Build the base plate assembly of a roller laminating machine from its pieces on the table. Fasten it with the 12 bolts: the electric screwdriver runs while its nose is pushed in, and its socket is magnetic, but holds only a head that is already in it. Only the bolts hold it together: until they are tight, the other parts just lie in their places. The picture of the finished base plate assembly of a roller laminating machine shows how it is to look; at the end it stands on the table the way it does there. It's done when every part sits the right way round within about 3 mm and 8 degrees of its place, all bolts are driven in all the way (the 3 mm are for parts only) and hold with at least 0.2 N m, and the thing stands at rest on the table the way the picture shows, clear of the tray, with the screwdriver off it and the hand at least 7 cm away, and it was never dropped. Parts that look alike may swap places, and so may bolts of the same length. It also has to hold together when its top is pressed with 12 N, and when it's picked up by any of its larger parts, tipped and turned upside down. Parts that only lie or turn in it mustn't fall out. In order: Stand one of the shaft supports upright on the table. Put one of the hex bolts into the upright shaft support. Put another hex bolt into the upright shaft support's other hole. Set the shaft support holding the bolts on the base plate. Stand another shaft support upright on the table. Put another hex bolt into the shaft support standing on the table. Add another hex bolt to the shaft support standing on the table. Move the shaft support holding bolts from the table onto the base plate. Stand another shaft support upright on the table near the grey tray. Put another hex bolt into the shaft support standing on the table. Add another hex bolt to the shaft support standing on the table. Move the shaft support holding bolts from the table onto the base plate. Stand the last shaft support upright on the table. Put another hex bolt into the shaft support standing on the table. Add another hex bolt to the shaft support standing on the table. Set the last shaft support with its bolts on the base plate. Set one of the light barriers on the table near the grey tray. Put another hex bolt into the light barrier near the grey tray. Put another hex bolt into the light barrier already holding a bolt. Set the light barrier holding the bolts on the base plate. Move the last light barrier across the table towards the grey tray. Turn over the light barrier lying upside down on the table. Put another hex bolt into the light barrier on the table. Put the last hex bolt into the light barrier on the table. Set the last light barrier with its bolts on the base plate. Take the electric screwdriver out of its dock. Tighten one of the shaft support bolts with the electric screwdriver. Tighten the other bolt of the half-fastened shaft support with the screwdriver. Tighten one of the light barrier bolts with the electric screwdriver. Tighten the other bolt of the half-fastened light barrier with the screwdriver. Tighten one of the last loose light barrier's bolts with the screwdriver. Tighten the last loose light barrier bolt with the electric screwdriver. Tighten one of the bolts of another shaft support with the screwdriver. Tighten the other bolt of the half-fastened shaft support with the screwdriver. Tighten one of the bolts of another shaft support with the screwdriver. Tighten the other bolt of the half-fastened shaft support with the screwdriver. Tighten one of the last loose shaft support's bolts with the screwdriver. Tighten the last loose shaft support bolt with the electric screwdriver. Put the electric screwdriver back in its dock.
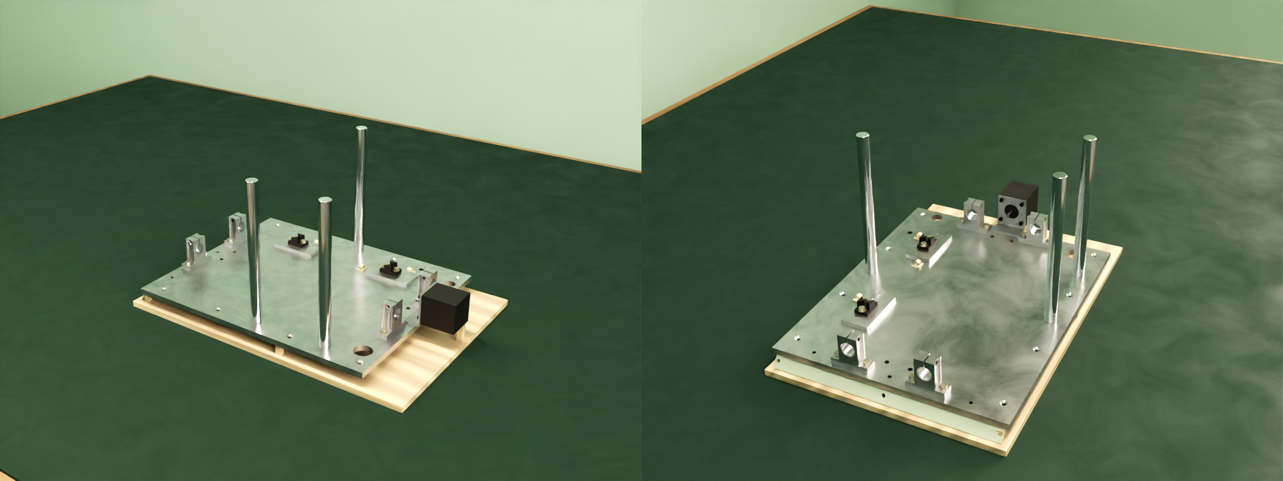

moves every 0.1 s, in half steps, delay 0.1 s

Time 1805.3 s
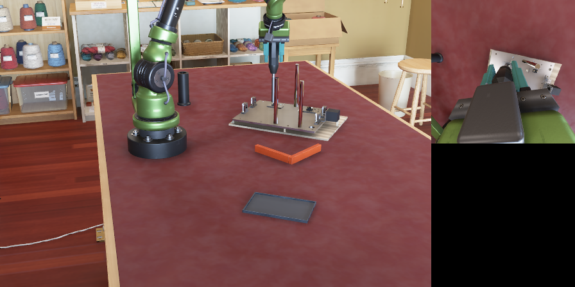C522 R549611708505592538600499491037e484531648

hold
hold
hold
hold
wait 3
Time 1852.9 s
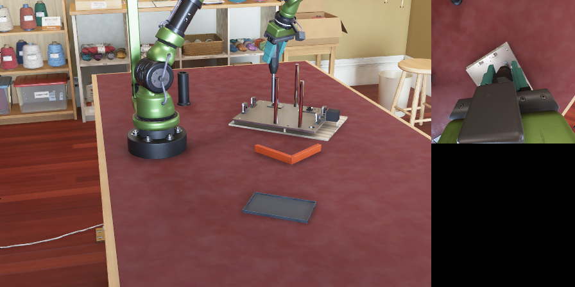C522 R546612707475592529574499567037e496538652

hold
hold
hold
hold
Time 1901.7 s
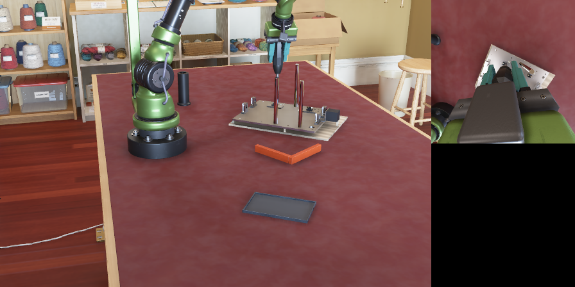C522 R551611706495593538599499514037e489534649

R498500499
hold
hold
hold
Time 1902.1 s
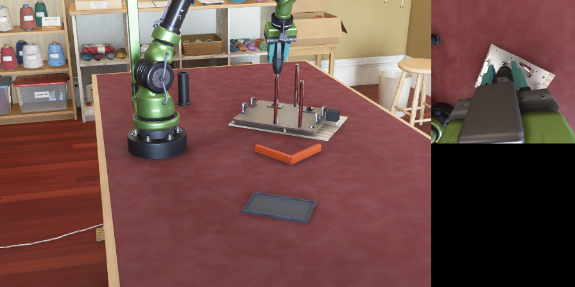C522 R551612706496593538599499514037e489533649

R500500500
hold
hold
hold
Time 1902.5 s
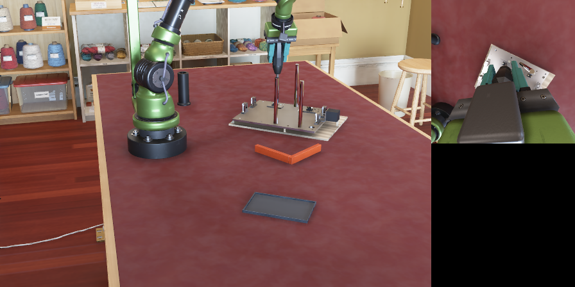C522 R551612706496593537599499514037e489533649

hold
hold
hold
hold
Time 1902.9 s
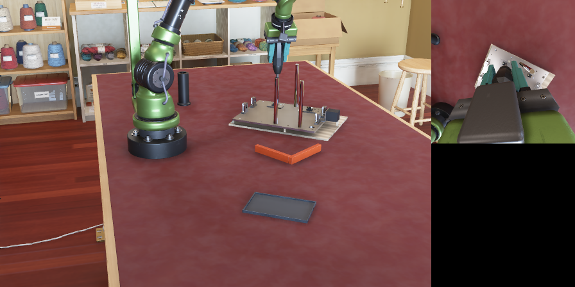C522 R551612706496593537599499514037e489533649

hold
R500502500
hold
hold
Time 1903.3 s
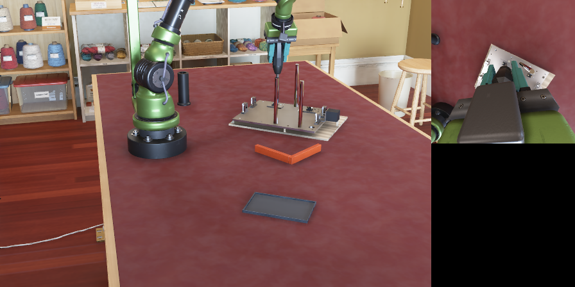C522 R551612706496593537599499514037e489534649

R499504502
hold
hold
hold
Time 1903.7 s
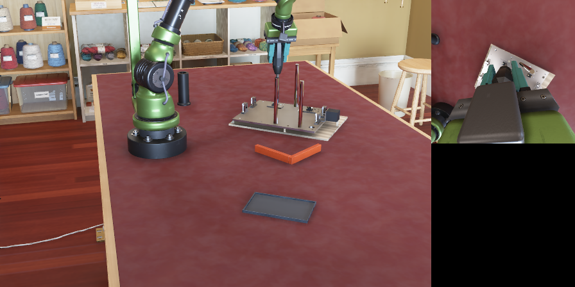C522 R551612706496593537599499514037e489534649

hold
hold
hold
hold
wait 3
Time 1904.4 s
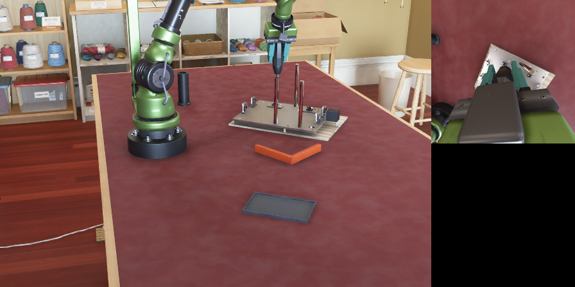C522 R551612706496593537599499514037e489534649

hold
hold
hold
hold
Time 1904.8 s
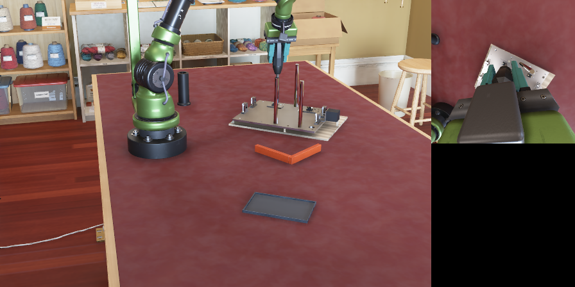C522 R551612706496593537599499514037e489534649

hold
hold
hold
hold
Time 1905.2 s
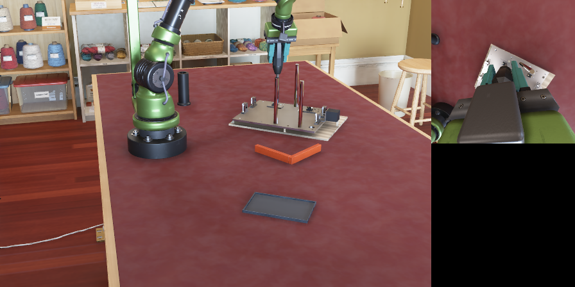C522 R551612706496593537599499514037e489534649

hold
hold
hold
hold
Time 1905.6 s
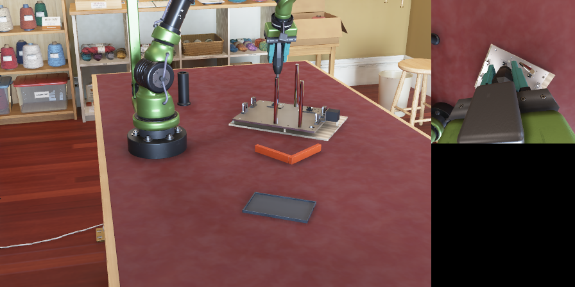C522 R551612706496593537599499514037e489534649

hold
R500502500
R500498500
R500496500502494501500
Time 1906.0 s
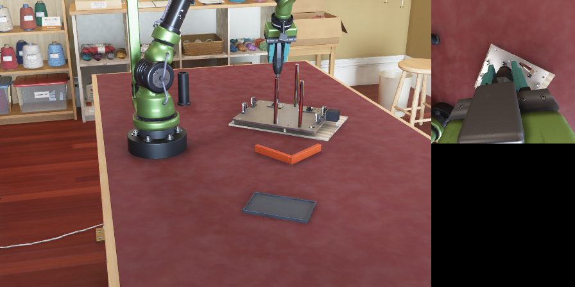C522 R551612706496593537599499514037e489534649

R497496500502480501500
R498498499500468500500
R500498497500464500500
R497498497500462500500
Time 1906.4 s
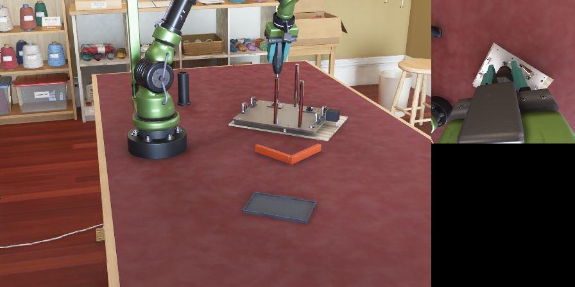C522 R551612706487592536594500533037e493535650

R497498497500462500500
R498498496500468500500
hold
R498500499
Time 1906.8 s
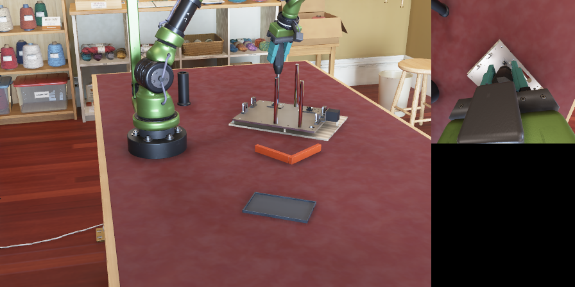C522 R550611705480592532585500553037e496538651

R500500500500500500500
R500500500
hold
R500500497
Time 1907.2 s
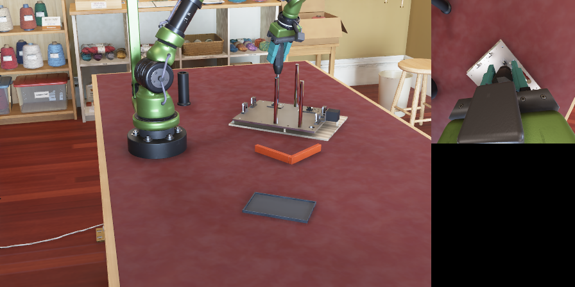C522 R550611706480592532585500553037e496538651

hold
hold
R503500500
hold
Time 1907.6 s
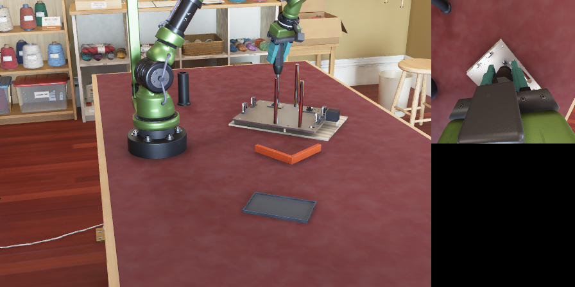C522 R550612705480592532585500553037e496538650

R500500503
hold
R497500503
R497500503
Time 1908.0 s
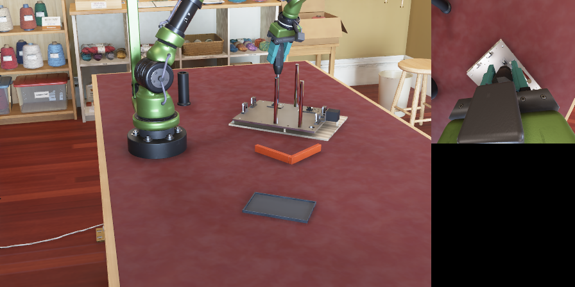C522 R550612705480593532585500553037e496538651

R497500503
R497500503
hold
R497500503
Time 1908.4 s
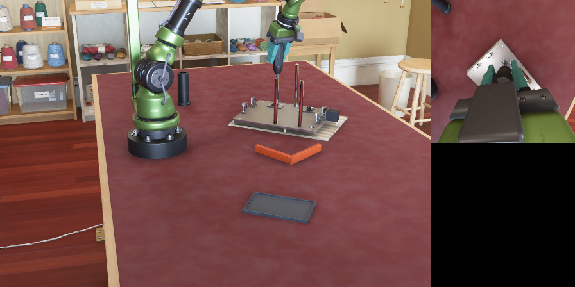C522 R550612706480593532585500553037e496537651

hold
R499502502
R500502500
R501504498
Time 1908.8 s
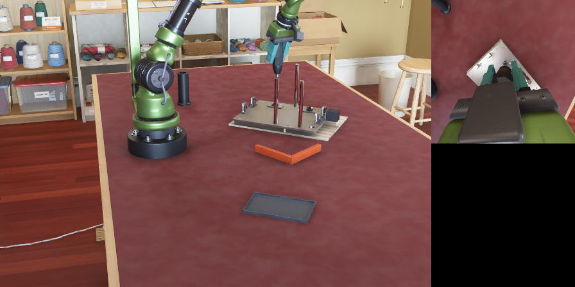C522 R550612706480593532585500553037e496537651

hold
hold
hold
hold
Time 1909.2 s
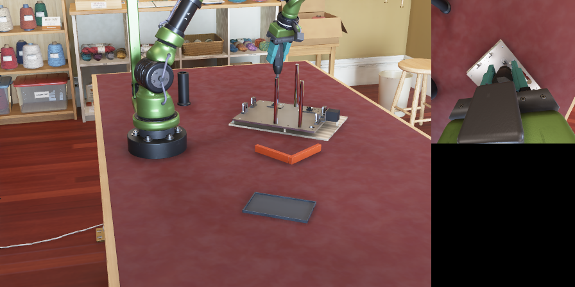C522 R550612706480593532585500553037e496537651

hold
hold
hold
hold
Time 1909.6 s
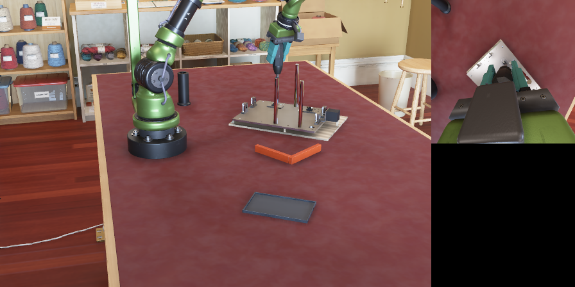C522 R550612706480593532585500553037e496537651

hold
hold
hold
hold
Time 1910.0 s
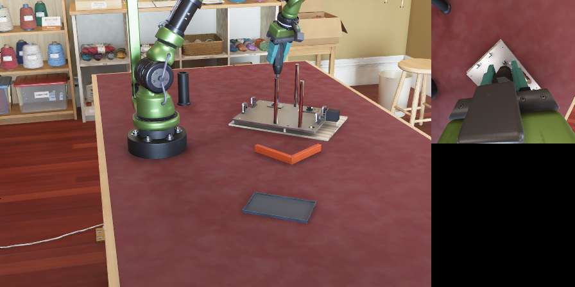C522 R550612706480593532585500553037e496537651

hold
hold
hold
hold
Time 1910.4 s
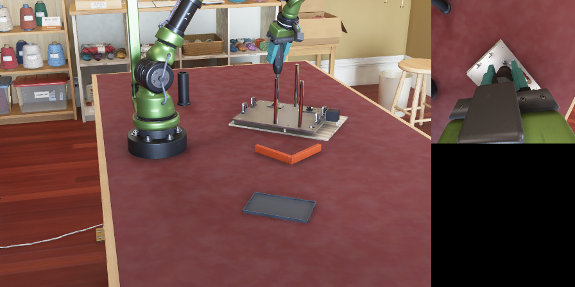C522 R550612706480593532585500553037e496537651

hold
hold
hold
hold
hold
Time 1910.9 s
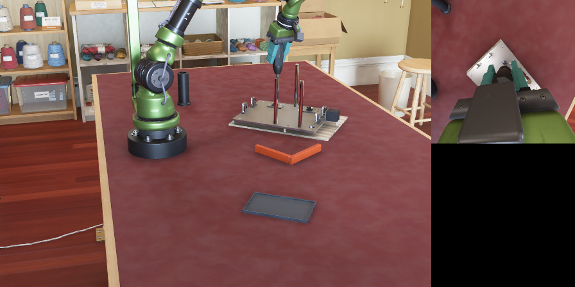C522 R550612706480593532585500553037e496537651

R500502500
R500498500
R500498500500506500500
R502498501500522500500
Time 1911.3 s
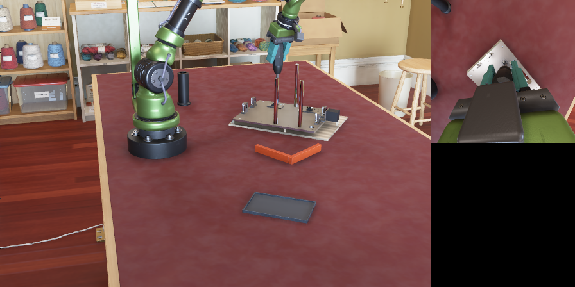C522 R550612706481593532586500551037e496537651

R504498501500534500500
R506498499500536500500
R506498499500536500500
R504498501500538500500
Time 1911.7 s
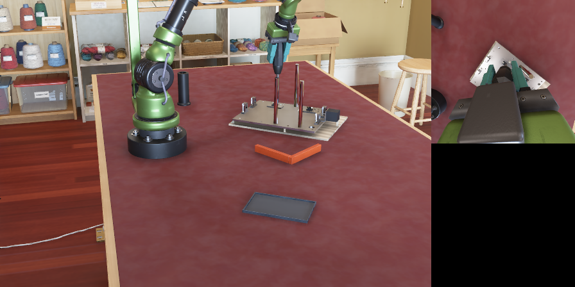C522 R551612706491593537597500525037e492535650

R503498500500532500500
hold
hold
R502500501
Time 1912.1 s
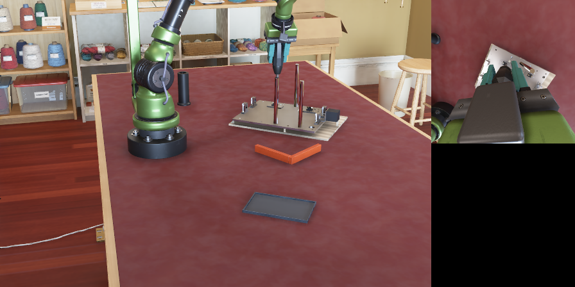C522 R551612706495593537599500514037e489534649

hold
R498498499
hold
R500498497
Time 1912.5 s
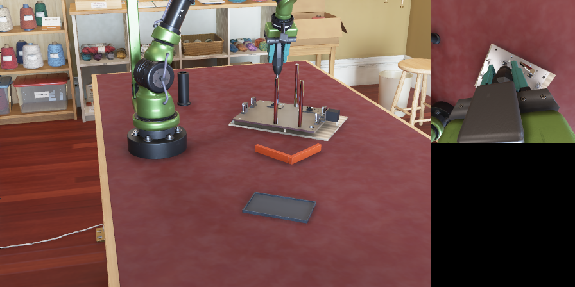C522 R551612706495593537599500514037e489533649

R503500497
hold
R502498501
R499498504
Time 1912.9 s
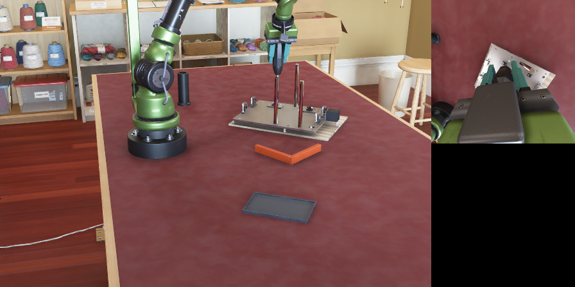C522 R551612706495593538599500514037e489534649

hold
R499498504
hold
R499498502
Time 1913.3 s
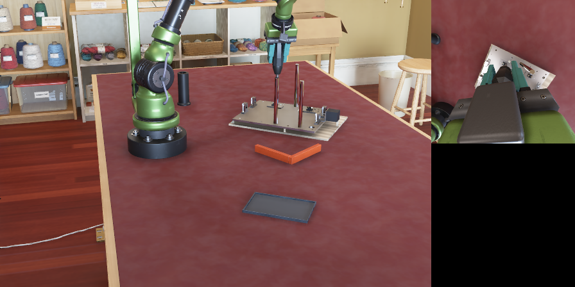C522 R551612707495593537599500514037e489534650

hold
hold
hold
R500500500
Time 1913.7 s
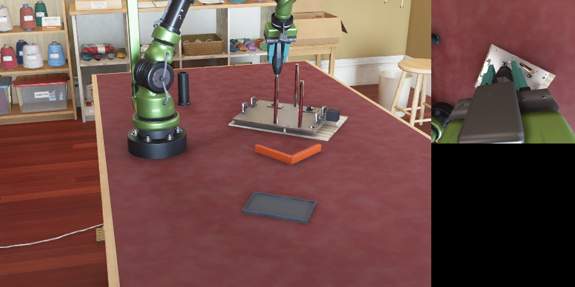C522 R551612707495593537599499514037e489534650

hold
R501500498
R501500498
hold
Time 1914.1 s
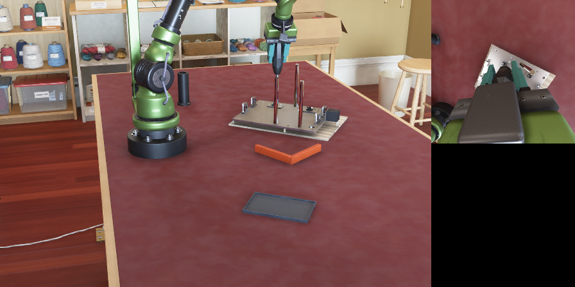C522 R551612706495593537599500514037e489534650

hold
hold
hold
hold
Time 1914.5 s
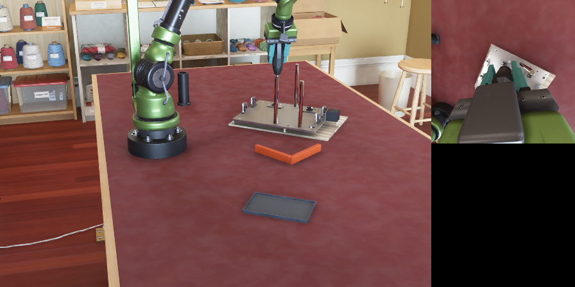C522 R551612706495593537599500514037e489534650

hold
hold
hold
hold
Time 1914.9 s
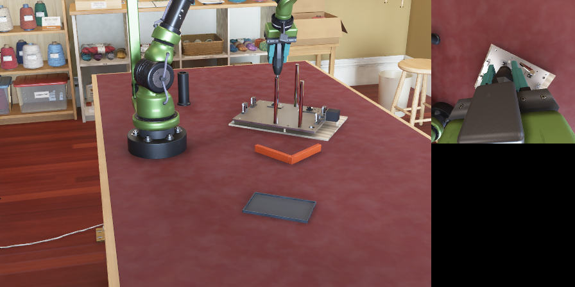C522 R551612706495593537599500514037e489534650

hold
hold
hold
hold
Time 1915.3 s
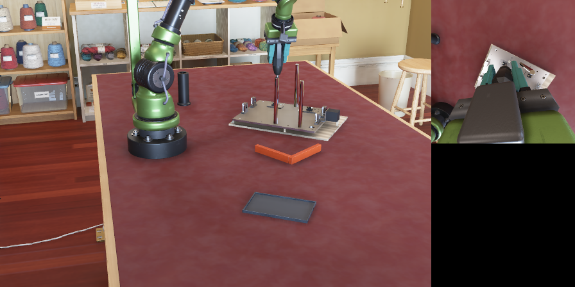C522 R551612706495593537599500514037e489534650

hold
hold
hold
hold
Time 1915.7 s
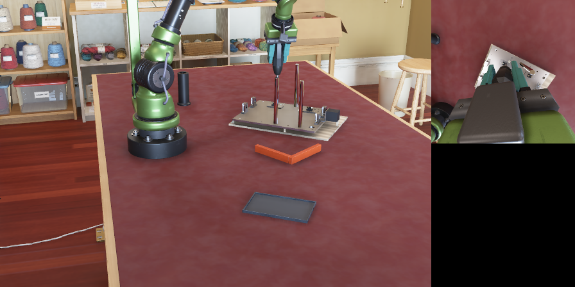C522 R551612706495593537599500514037e489534650

hold
hold
hold
hold
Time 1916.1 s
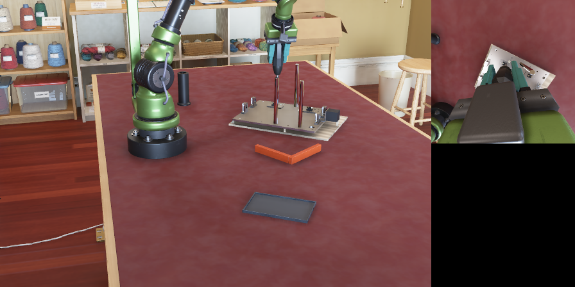C522 R551612706495593537599500514037e489534650

hold
hold
hold
hold
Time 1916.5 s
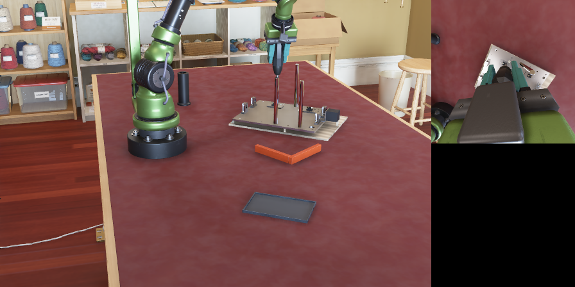C522 R551612706495593537599500514037e489534650

hold
hold
hold
hold
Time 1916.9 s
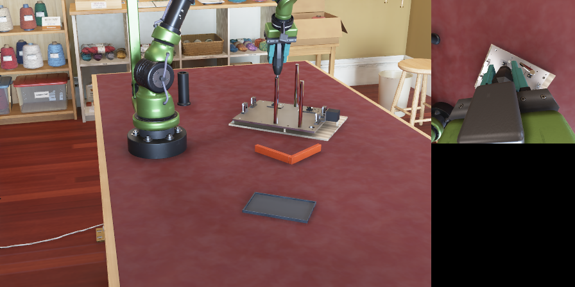C522 R551612706495593537599500514037e489534650

hold
hold
hold
hold
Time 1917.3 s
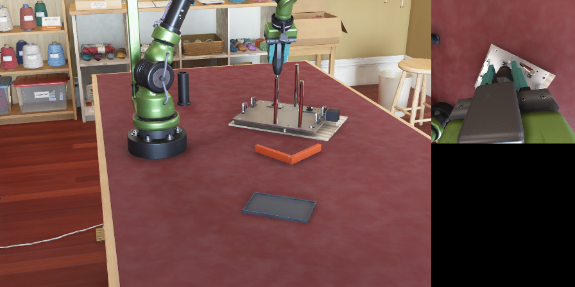C522 R551612706495593537599500514037e489534650

hold
hold
hold
hold
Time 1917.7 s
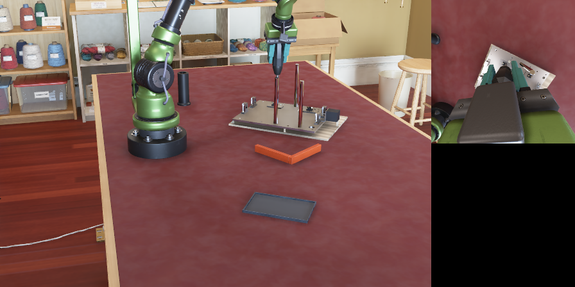C522 R551612706495593537599500514037e489534650

hold
hold
hold
hold
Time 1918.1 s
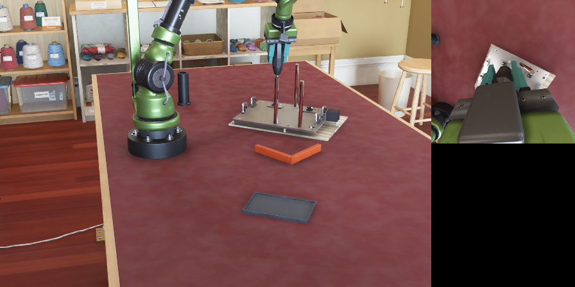C522 R551612706495593537599500514037e489534650

hold
hold
hold
hold
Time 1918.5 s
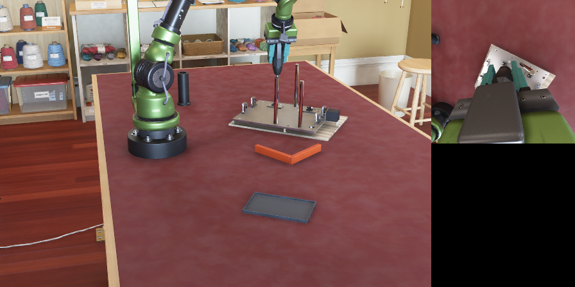C522 R551612706495593537599500514037e489534650

hold
hold
hold
hold
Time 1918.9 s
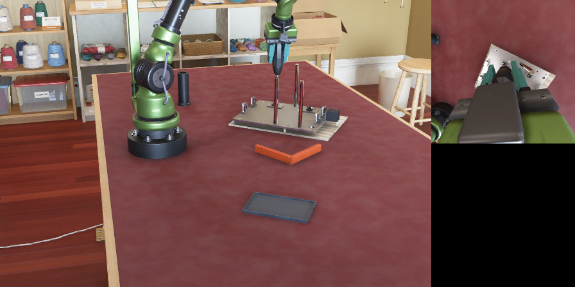C522 R551612706495593537599500514037e489534650

hold
hold
hold
hold
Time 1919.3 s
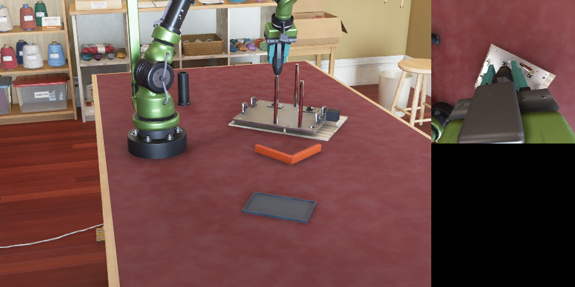C522 R551612706495593537599500514037e489534650

hold
hold
hold
hold
